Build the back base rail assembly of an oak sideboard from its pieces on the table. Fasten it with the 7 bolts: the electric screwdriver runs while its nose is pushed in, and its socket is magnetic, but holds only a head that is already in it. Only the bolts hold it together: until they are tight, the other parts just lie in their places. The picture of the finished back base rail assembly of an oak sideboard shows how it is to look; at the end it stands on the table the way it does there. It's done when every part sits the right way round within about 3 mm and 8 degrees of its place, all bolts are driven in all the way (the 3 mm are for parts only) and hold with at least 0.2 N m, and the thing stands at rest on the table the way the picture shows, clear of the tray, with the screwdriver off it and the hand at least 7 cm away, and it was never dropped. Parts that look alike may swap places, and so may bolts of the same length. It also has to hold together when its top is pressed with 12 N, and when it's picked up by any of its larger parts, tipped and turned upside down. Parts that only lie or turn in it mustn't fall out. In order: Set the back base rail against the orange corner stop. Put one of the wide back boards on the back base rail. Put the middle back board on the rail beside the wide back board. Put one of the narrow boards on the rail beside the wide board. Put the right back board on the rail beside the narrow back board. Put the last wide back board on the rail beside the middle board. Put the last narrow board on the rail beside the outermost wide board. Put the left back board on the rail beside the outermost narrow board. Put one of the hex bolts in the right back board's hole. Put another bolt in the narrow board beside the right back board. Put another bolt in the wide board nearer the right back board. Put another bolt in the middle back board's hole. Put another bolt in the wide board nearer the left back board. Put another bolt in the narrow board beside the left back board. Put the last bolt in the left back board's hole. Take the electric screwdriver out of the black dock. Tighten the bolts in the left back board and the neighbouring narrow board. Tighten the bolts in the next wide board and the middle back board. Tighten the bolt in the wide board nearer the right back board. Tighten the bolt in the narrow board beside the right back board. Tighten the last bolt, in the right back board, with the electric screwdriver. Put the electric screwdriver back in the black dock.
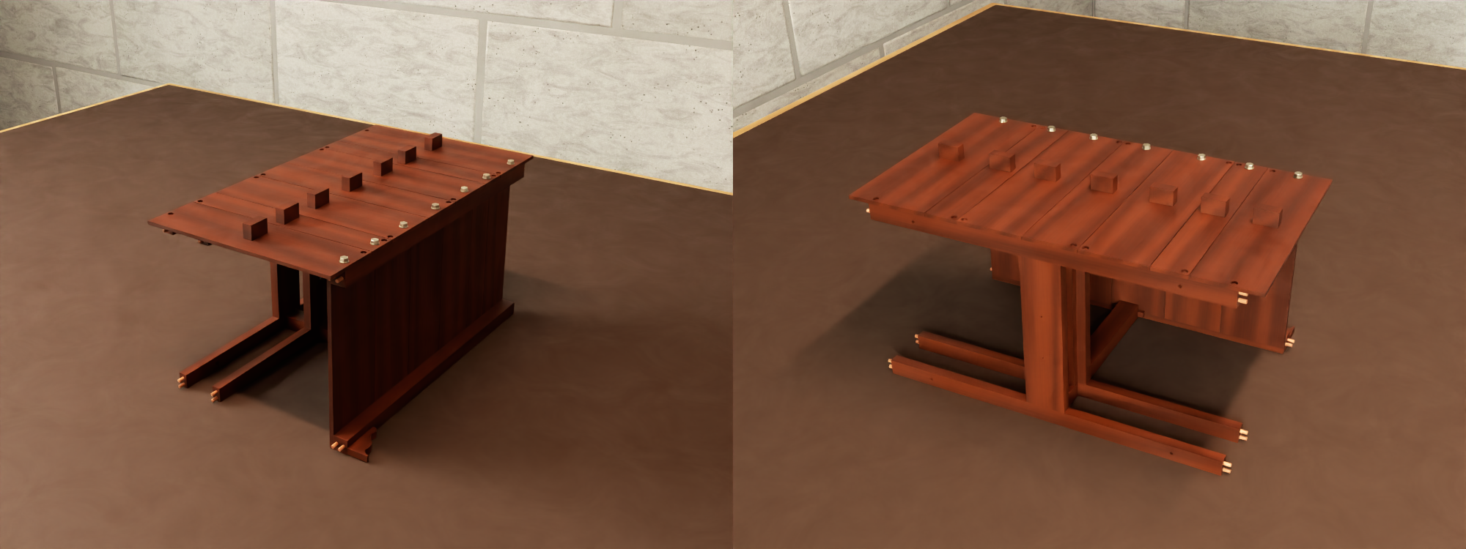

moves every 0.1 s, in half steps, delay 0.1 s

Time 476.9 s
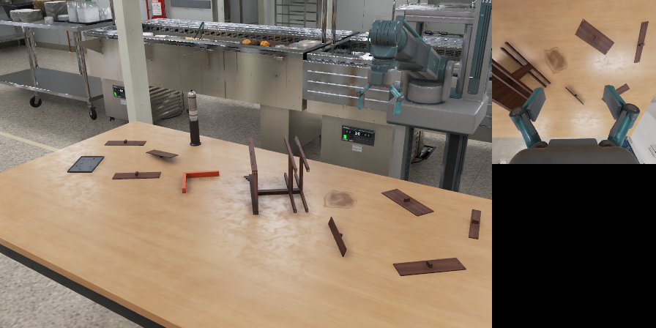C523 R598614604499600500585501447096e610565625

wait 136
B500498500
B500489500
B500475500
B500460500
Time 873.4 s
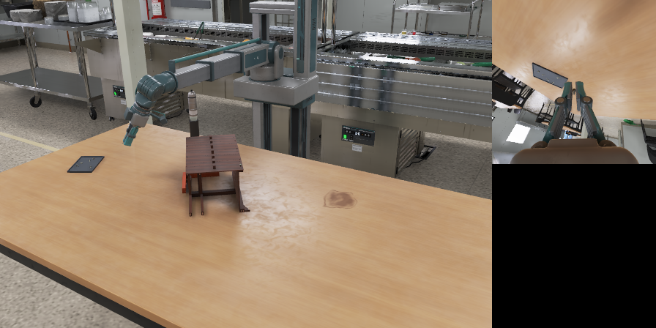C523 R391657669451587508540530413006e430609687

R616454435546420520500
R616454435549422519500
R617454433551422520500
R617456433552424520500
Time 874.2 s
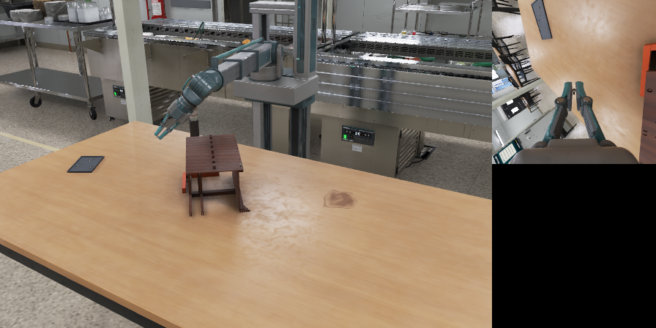C523 R424644650431573501572568486006e471604673

R611458438556430528500
R611462438557432532500
R613468436555434538500
R618476435555434540500
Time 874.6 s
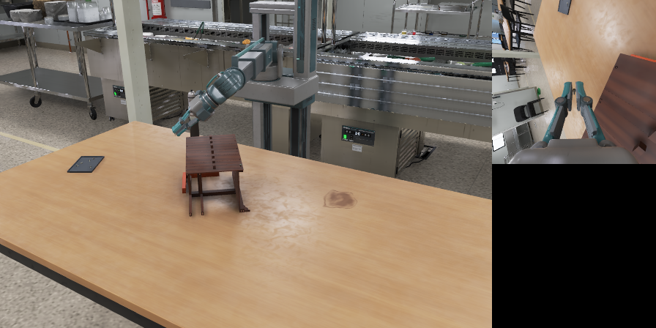C523 R443637639423563492556573538006e490603668

R621480432556436542500
R621486430558438543500
R624492429558440545500
R625500427559444545500
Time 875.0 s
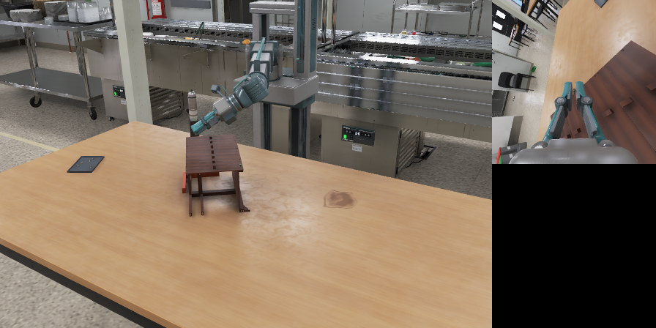C523 R461633629415549481522565573006e510607665

R625506427559446547500
R625512427560448550500
R624520429560450552500
R617530431557454553500
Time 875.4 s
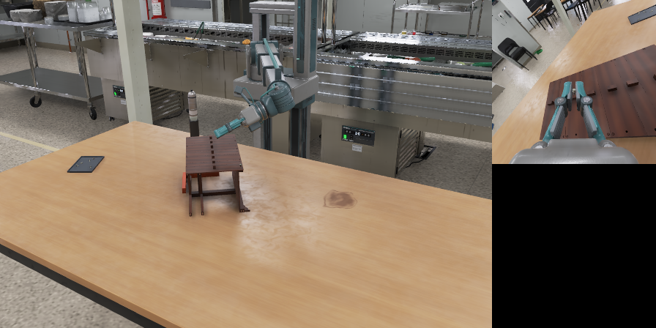C523 R480634618412536469484539591006e529614660

R605536436552460549500
R568544448540470539500
R533548460525480527500
R506542475
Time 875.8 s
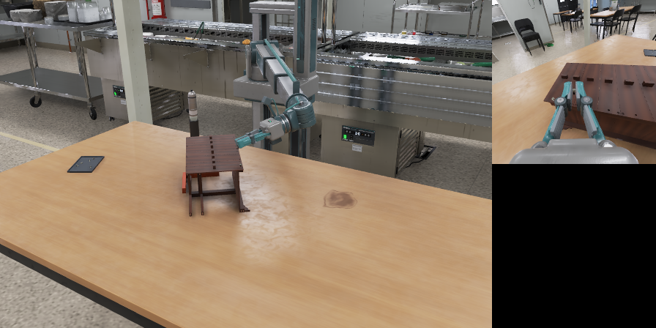C523 R497639608412523458458505591006e544625656

R495534484
R492520491
hold
hold
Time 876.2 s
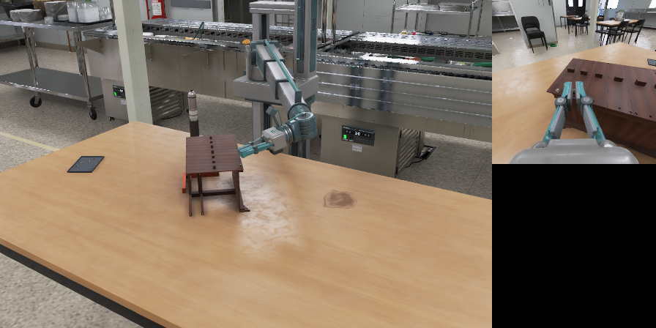C523 R497644605413520455454498589006e544632655

hold
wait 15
R500502500
R500506500
R500510500502500501500
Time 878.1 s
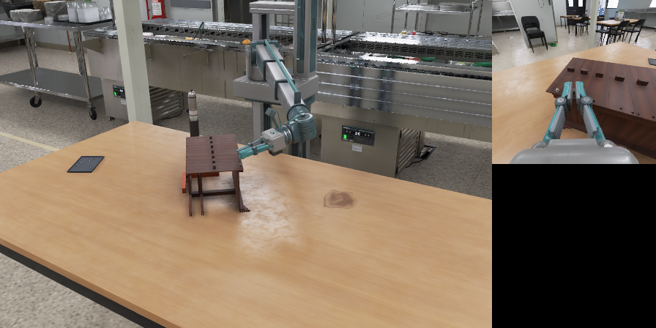C523 R497645604413520455454498589006e543632655

R499510498
R499508498
R500506500
R500506500
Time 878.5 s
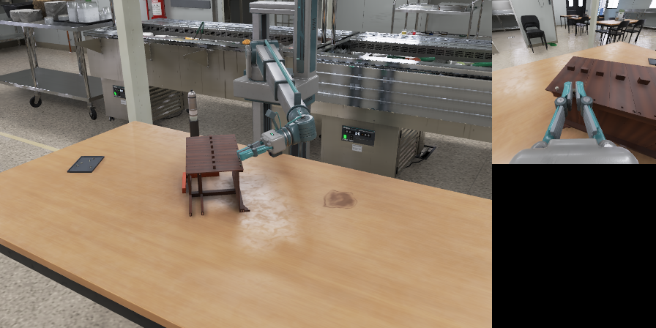C523 R497646604413520455454497589006e543633654

hold
R500506500
hold
R500500500
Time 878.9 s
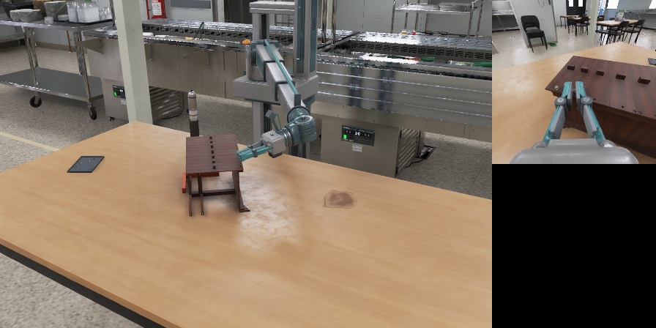C523 R497647604413520455454497589006e543634654

hold
hold
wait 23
R500500500498500499500
R500500500494500498500
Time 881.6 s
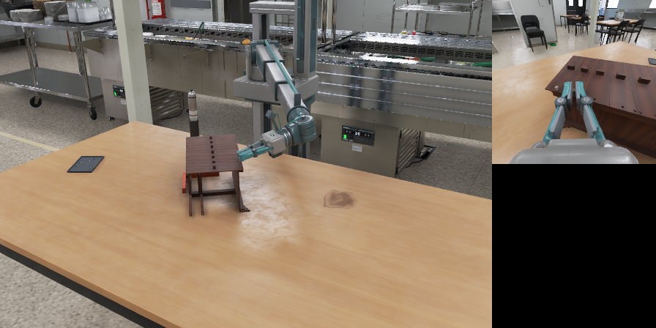C523 R497647604413520455454497589006e543634654

R500500500492500498500
hold
R500502500
R498502499
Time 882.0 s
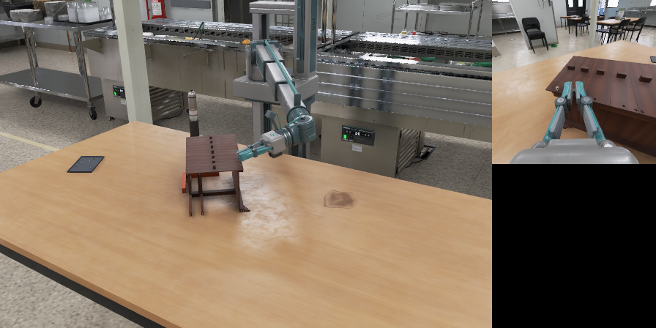C523 R497647604413519455454500589006e543634655

hold
R499502498
R501502498
hold
R502502501
R501502502
hold
R499502504
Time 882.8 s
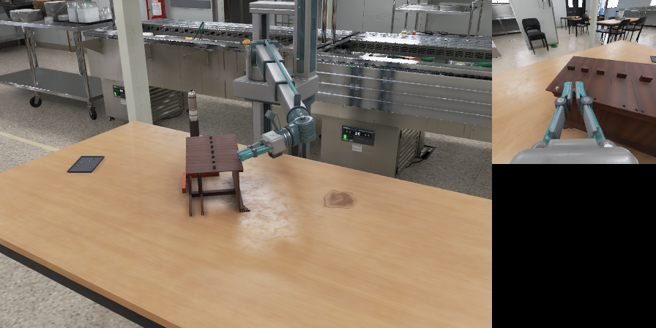C523 R497647604413519455454500589006e543634655

R498502501
hold
R498504499
hold
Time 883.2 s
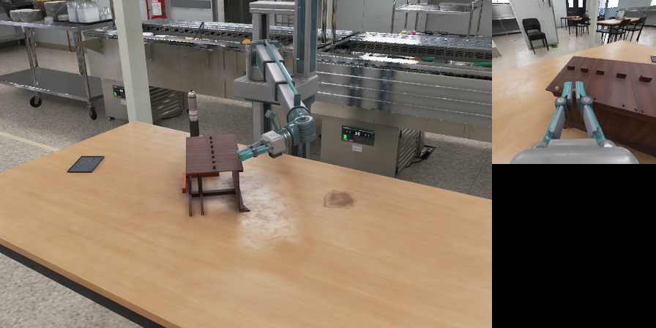C523 R497647604413519455454500589006e543634655

R501504498
R501506498
hold
R501508498
R500502500
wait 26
R500500500499500496500
R500498500497500495500
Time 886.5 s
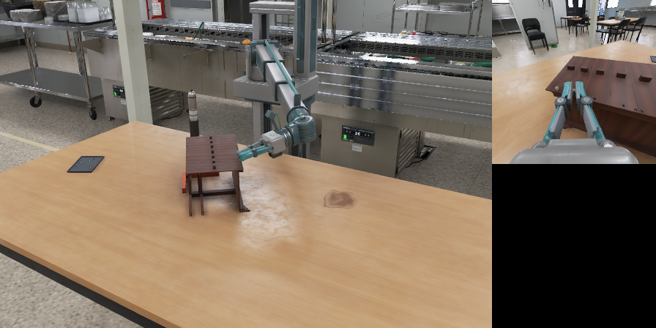C523 R497647604413519455454500589006e543634655

R498500499
R498502499499500498500
hold
R499502498
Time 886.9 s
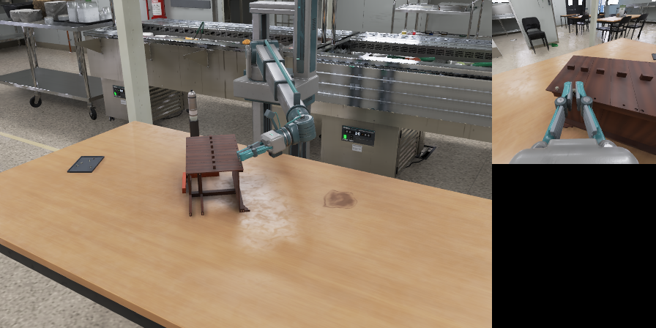C523 R497647604413521455454502589006e543633655

hold
R501502498
hold
R502502501
hold
R499502502
hold
R498502501
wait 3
R500504500
hold
R500506500
R500508500
hold
R500502500
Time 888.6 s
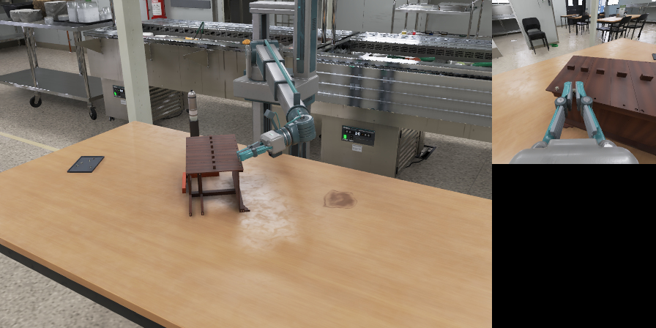C523 R497647604413520454454502589006e543634655

hold
hold
hold
hold
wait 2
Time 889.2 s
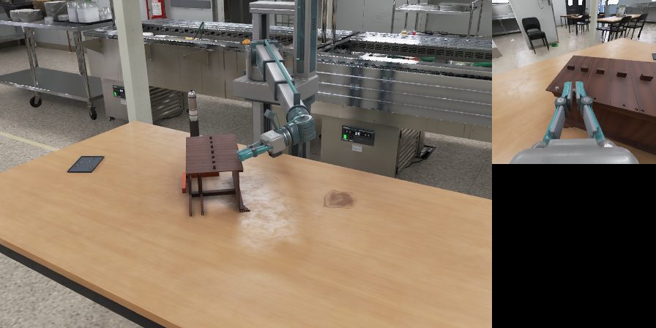C523 R497647604413521455454502589006e543633655

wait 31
R500500500
R500496500
R500490500
R499474502499500498500
R494458505497502495500
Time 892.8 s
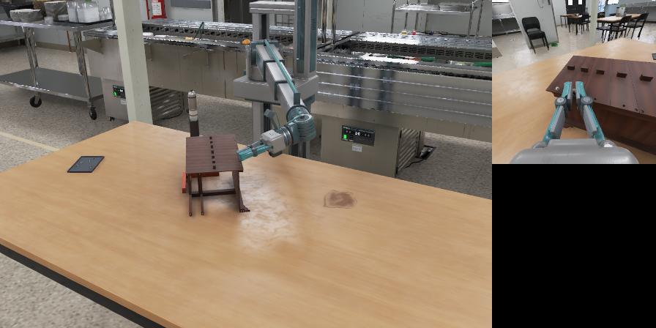C523 R497646604413521455454502589006e543633655

R469450518484512483500
R436450537469526465500
R402460554454538451500
R382470565446546444500
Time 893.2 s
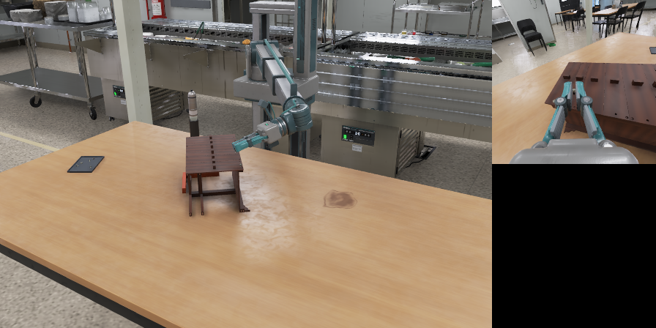C523 R491639607413526459461515591006e540625655

R374480570444552443500
R369490573443554445500
R367496574445558448500
R364500576444560450500
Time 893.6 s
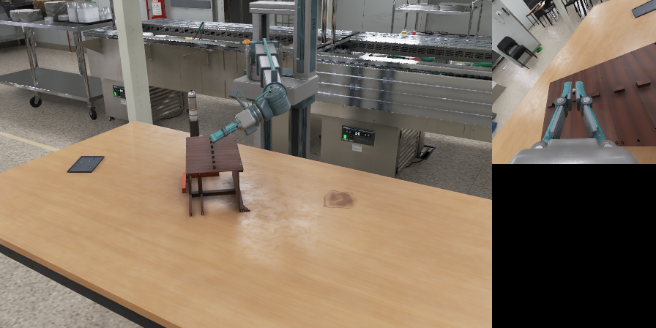C523 R472636618414542471495549587006e523614659

R364502578446562452500
R365500578445566454500
R365500578444568456500
R366502576446570458500
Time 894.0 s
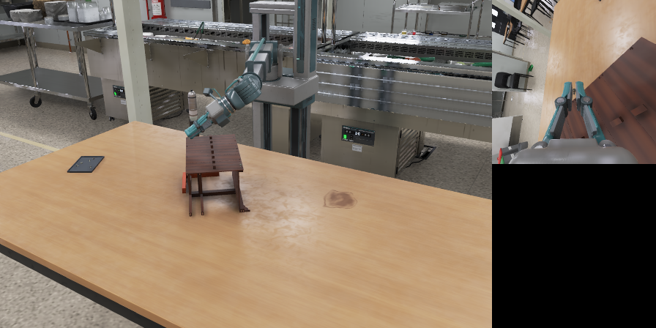C523 R451636630419557484535568565006e502606663

R366504576445572460500
R369504575446572465500
R368504577447574467500
R368502577447576469500
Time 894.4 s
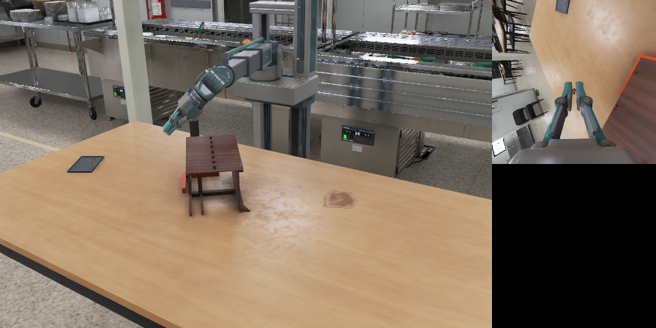C523 R431637641429570494567570524006e479600668

R366502576448578472500
R366502576450580472500
R369508575452580473500
R369514573454580473500
